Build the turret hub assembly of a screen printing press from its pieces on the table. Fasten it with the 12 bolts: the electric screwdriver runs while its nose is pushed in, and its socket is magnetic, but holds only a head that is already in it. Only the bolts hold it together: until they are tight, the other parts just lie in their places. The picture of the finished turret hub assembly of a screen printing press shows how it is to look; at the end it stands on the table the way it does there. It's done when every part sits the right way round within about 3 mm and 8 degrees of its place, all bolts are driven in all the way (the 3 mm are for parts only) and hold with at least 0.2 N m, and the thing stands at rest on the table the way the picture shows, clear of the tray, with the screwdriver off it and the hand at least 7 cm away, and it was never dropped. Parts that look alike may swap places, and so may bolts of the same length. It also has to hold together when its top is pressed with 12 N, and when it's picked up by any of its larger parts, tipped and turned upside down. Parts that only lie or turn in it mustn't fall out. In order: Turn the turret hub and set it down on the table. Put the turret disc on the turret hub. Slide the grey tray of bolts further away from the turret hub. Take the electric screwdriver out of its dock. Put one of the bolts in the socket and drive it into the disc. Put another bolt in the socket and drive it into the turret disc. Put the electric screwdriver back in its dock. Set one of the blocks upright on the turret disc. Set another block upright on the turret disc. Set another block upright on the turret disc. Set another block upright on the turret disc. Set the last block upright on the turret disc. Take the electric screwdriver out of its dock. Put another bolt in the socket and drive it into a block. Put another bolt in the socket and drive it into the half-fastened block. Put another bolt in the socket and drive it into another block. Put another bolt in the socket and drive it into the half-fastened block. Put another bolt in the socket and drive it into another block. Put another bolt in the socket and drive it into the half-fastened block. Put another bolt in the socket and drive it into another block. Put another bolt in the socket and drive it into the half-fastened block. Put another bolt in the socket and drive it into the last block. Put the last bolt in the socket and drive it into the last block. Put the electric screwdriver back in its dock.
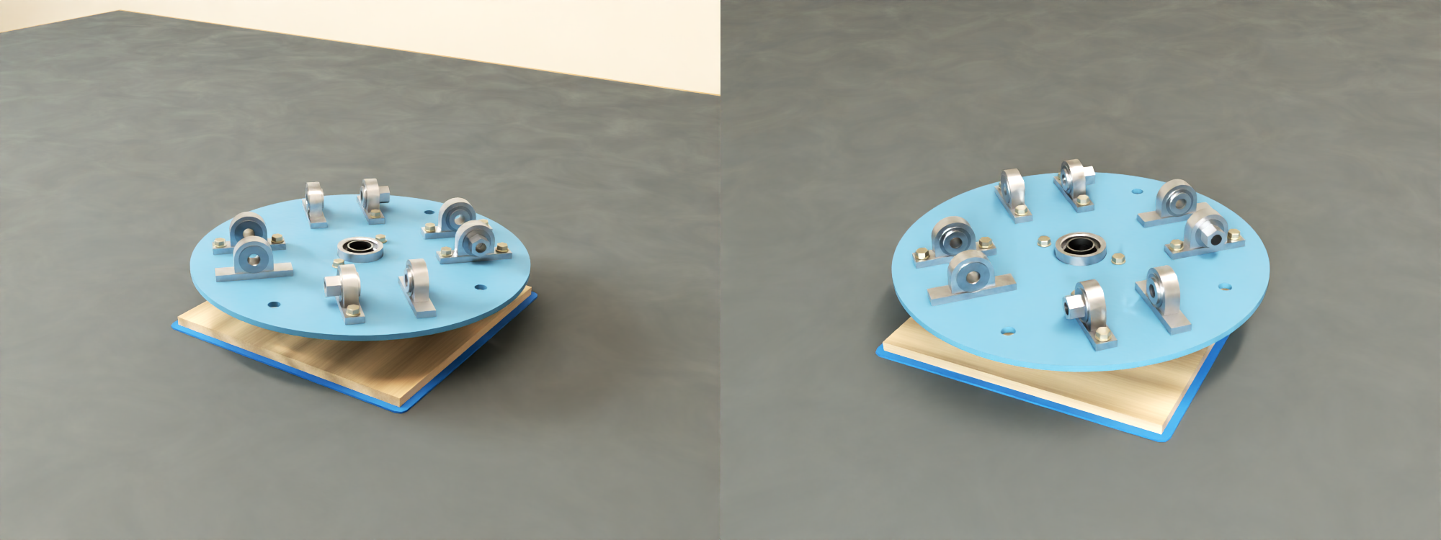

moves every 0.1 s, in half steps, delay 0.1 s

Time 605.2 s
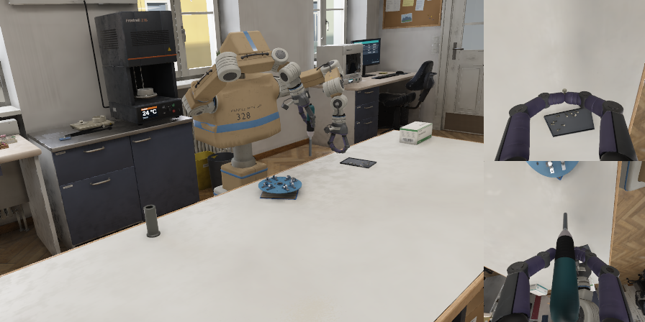C518 R566597654535592516467496594024t500481645i500521646e484532644 L601640682500600500439500579000t500507629i500494630e604552734

hold
hold
hold
hold
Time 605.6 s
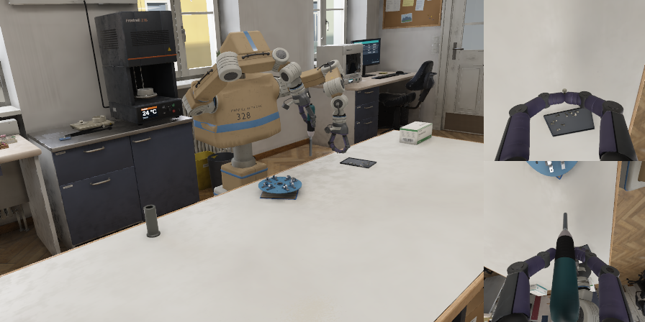C518 R567597654535592516467496594024t500481645i500521646e484532644 L601640682500600500439500579000t500507629i500494630e604553734

hold
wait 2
Li500504497
hold
hold
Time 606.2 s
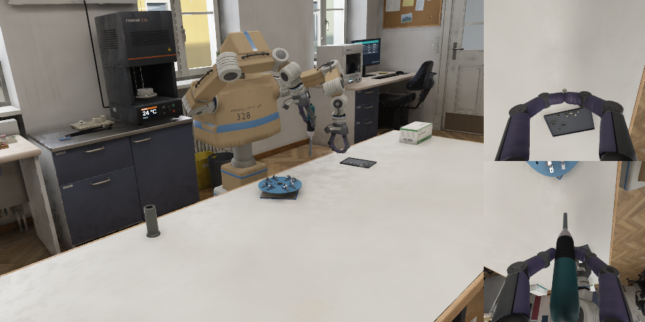C518 R566597654535592516467496594024t500481645i500521646e484532644 L601640682500600500439500579000t500507629i500494630e604552734

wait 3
R496496501 L499494501
R494496500499500499500 L499490501
R492496500496500498500 L497486503497500500500
R489496500494500497500 L496480501496500501500
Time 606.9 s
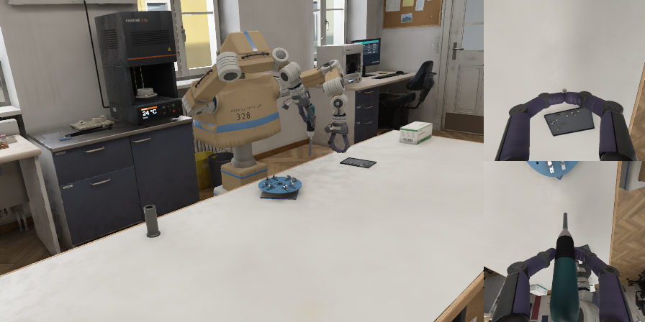C518 R566597654536592516467497594024t500481645i500521646e484532644 L601639682500600500439500579000t500507629i500494630e604552734

R489496500 L496478501493500501500
R490496498496500498500 L494480500489500502500
R493496498 L492484500486498505500
L492490500483498505500
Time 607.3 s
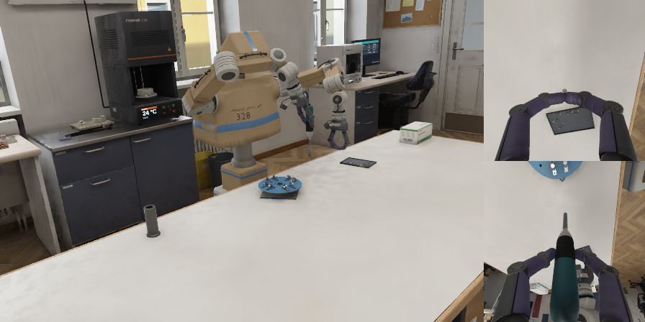C518 R565597653537592513467500594024t500481645i500521646e482531643 L601635682499600494439504579000t500507629i500494630e606550738

L490496498481498504500
L490498498481498504500
L490498498481500506500
L490498498481500506500
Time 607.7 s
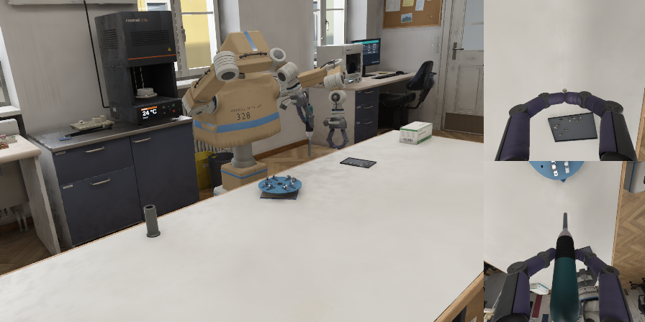C518 R565597653537592512467501594024t500481645i500521646e482531643 L599635681497598481438513577000t500507629i500494630e612552746

L490498498480500505500
L490498498480498505500
L487498498480498505500
L487500498480498505500
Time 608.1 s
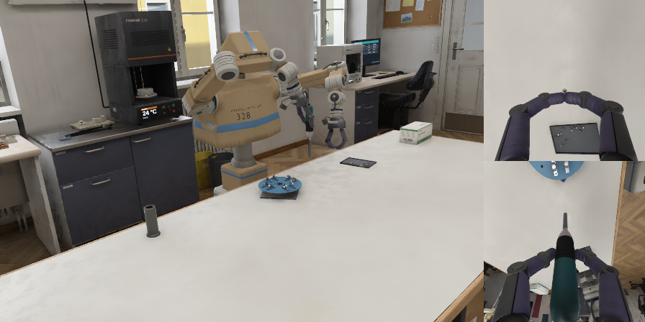C518 R565597653537592512467501594024t500481645i500521646e482531643 L598635680493594467437521574000t500507629i500494630e616556754

L489500497480498505500
L489498497480498505500
L489498497481498506500
L486500497481498506500
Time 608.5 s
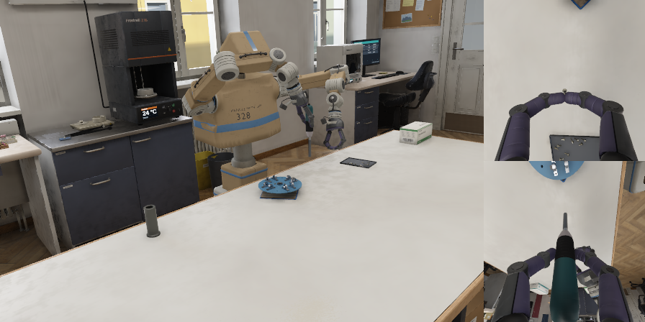C518 R565597653537592512467501594024t500481645i500521646e482531643 L595635679490588454434529569000t500507629i500494630e619560762

L485500495481498506500
L485500495481498506500
L485500495481496506500e505522526
L483498494480496508500
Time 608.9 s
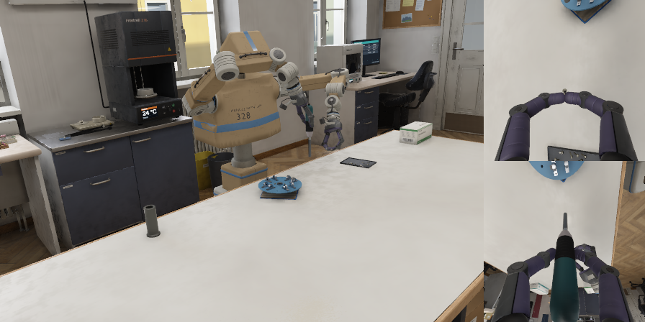C518 R565597653537592512467501594024t500481645i500521646e481531643 L593635677487579441431536563000t500507629i500494630e621567769

L482500492481496509500
L483498491481496509500
L481502491481496509500
L479502489481494509500
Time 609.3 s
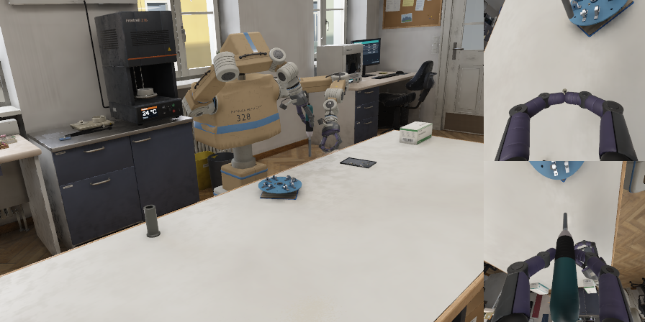C518 R565597653537592512467501594024t500481645i500521646e481532643 L590635675485571431427539556000t500507629i500494630e622571773

L478502491481494509500
L479502492481494512500
L478500491481496512500
L479500489481496512500
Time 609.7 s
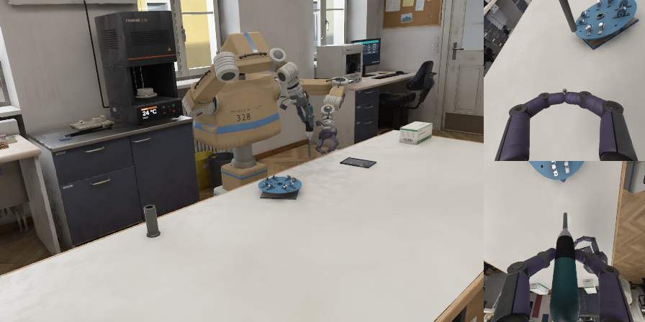C518 R565597653537592512467501594024t500481645i500521646e481532643 L586636673483560421422540548000t500507629i500494630e622578776

L479500489482494513500
L476502489484494515500i500504498
L475502488482494516500e490534498
L475500488482494516500
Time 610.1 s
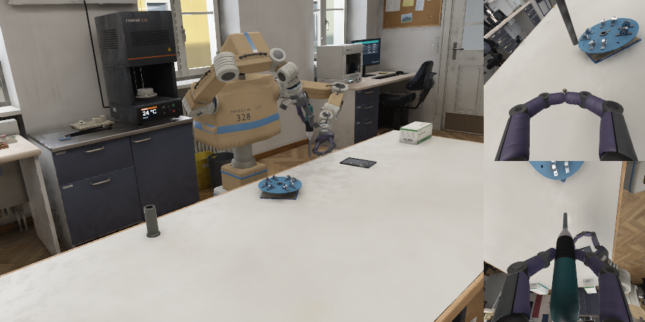C518 R565597653537592512467501594024t500481645i500521646e481532643 L581636670481547414416538539000t500507629i500494630e621586778

L475502488482494516500
L472504488482494519500
L474502486482494519500
L475502485482494519500
